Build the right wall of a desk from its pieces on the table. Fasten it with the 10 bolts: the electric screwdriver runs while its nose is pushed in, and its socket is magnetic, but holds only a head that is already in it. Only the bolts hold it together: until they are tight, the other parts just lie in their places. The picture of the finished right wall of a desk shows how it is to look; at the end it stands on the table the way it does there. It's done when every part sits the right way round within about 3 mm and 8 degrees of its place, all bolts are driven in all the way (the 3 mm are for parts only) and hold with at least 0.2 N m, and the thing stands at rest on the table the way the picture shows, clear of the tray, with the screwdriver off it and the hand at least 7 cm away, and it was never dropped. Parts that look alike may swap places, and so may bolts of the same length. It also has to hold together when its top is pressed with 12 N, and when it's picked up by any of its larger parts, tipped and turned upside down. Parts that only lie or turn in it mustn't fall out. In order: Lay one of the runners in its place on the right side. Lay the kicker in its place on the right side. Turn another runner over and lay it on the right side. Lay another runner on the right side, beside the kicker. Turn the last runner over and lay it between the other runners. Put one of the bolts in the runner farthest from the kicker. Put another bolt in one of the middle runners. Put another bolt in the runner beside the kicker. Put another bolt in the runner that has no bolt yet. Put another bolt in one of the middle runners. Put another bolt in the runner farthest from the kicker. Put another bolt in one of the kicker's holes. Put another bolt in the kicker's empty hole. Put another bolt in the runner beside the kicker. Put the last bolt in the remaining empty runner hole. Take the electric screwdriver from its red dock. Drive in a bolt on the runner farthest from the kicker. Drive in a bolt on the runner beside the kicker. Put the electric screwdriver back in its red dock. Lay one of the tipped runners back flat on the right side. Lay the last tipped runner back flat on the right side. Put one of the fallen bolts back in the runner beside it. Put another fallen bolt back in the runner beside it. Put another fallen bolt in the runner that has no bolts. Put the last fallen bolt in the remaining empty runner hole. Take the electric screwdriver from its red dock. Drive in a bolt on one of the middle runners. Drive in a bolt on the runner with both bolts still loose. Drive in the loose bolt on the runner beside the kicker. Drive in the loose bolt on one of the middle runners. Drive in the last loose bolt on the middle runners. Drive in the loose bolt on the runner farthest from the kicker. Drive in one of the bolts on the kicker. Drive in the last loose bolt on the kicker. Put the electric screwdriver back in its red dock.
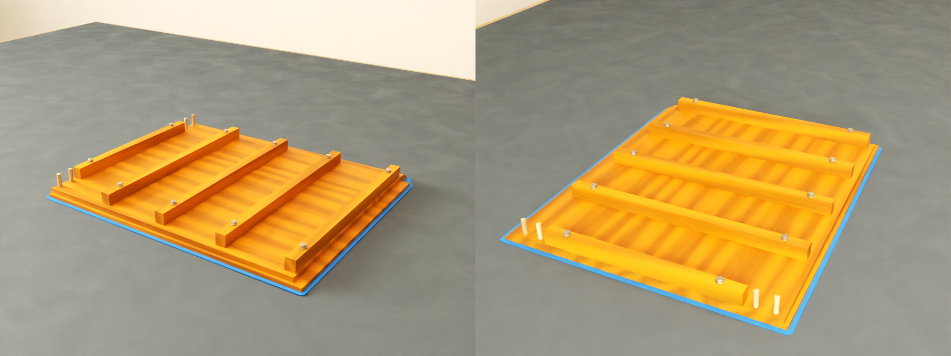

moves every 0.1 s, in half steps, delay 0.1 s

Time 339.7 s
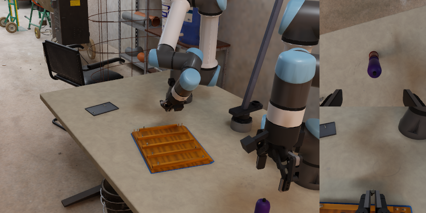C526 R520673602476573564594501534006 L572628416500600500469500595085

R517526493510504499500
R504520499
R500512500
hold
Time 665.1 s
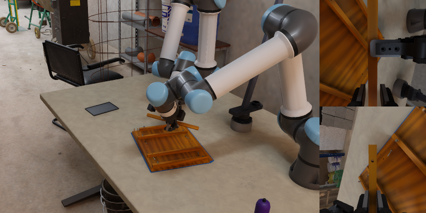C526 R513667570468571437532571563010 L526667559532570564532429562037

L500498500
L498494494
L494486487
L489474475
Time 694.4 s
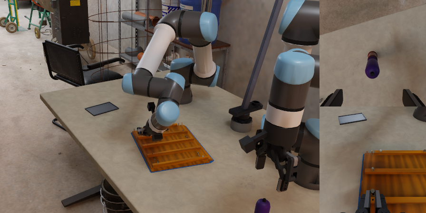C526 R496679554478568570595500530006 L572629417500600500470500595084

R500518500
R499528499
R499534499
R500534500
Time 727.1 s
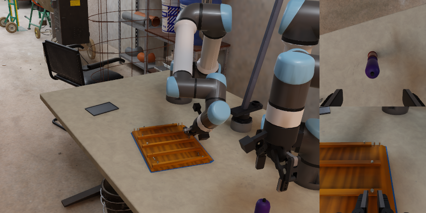C526 R543683566479571568596500529014 L572629417500600500470500595084

R508486461472510493500
R508496458469512492500
R510498457466514492500
R510500457465514491500
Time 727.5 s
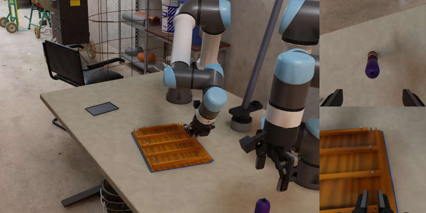C526 R544681557488584553598500521014 L572629417499600500470500595084

R508498455464514492500
R508500455463514495500
R510498454463514495500
R508500455463512495500
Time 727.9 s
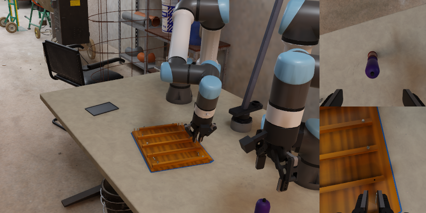C526 R546680547496595530599500511014 L572629417499600500470500595084

R508500455465512496500
R508504461469512498500
R506510468473510500500
R504516478480506499500
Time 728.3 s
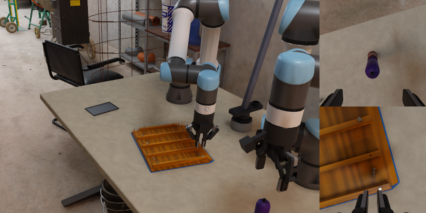C526 R548681538500600507600500502014 L572629417499600500470500595084

R501518489489504499500
R500514497494502500500
hold
hold
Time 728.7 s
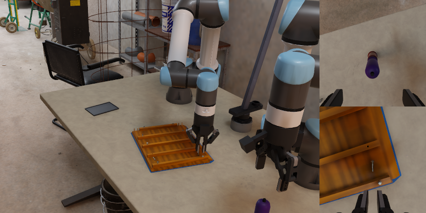C526 R548684536500600500600500500014 L572629417499600500470500595084

hold
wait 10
R500500503494500500500
R500502506489500499500
R499504511482500500500
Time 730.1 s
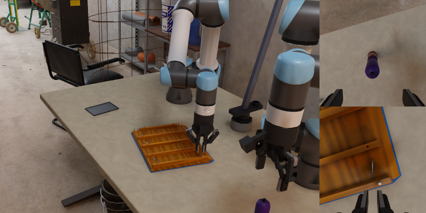C526 R548684536500600497600500500014 L572629417499600500470500595084

R500506516473500500500
R502504520466498501500
R500506524463498501500
R498506525462498499500
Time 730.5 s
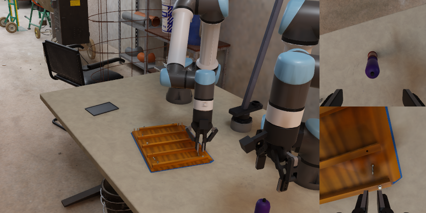C526 R548685540500597476600500501014 L572629417499600500470500595084

R499506523463500498500
R499506523465500499500
R499508523466498501500
R500510518472498498500
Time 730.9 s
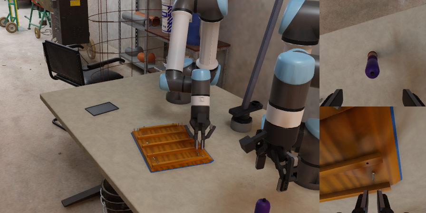C526 R548686545500587451600500501014 L572629417499600500470500595084

R501512513480500499500
R500514506489500499500
R500518500494500500500
R501518499
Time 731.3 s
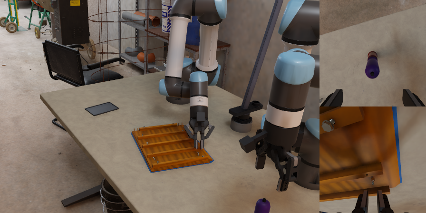C526 R548688548501580440600500502014 L572629417499600500470500595084

R501518499
R501516499
R500516500
R500512500
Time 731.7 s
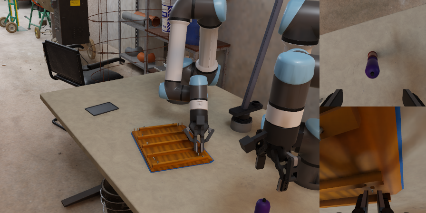C526 R549692547501580440600500501014 L572629417500600500470500595084

R499508499
hold
hold
hold
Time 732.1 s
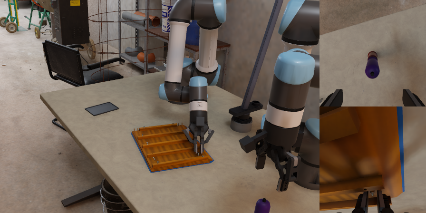C526 R548693548501580440600500501014 L572629417500600500470500595084

hold
hold
hold
R500504500500500500493
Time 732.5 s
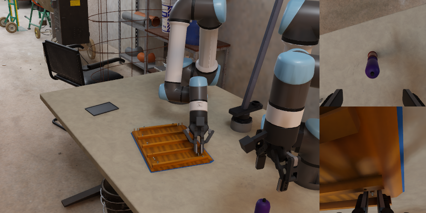C526 R548693548501580440600500501014 L572629417499600500470500595084

R500504500500500500493
R500504500500500500493
hold
hold
hold
